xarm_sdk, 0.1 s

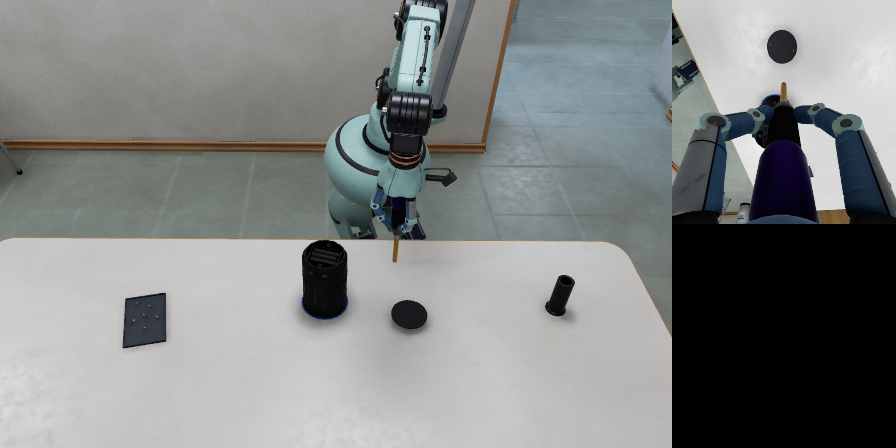R 413 -352 310, 0 0 -100, 35 -94 0, 22, tips 0 -20 145, 16 10 146, -15 9 145. Base. Camera 1106 -959 1109, -62 41 -66, 54 84 1
arm.set_servo_cartesian([412.8, -352.1, 310.4, -180.0, 0.0, 20.6])
arm.set_gripper_position(130)
arm.move_thumb(0.0, -20.1, 145.4)
arm.move_index(16.3, 9.7, 145.6)
arm.move_middle(-15.0, 9.3, 145.4)
base.move(0.0, 0.0, 0.0)

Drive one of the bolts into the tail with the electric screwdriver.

arm.set_servo_cartesian([390.4, -391.3, 315.4, -180.3, 0.4, 25.6])
arm.set_gripper_position(138)
arm.move_thumb(0.0, 11.4, 125.3)
arm.move_index(-21.6, -12.3, 113.0)
arm.move_middle(21.1, -11.5, 113.5)
base.move(-0.1, -0.2, 0.0)
